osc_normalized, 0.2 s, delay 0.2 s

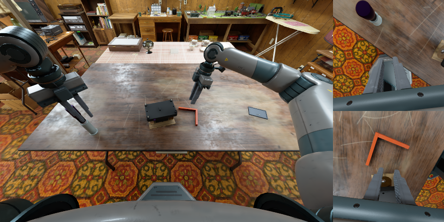R 592 -149 918, -10 19 -98, -99 -8 9, 27. L 407 331 1008, 0 0 -100, 70 -71 0, 22. Base. Head 0 50. Camera 132 1 1369, 64 0 -77, 0 -100 0

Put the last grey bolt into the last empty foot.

[0.000, -0.276, -0.039, -0.051, 0.007, -0.063, 0.59, 0.000, 0.000, 0.000, 0.000, 0.000, 0.000, 0.65, 0.000, 0.000, 0.000, 0.000, 0.000]
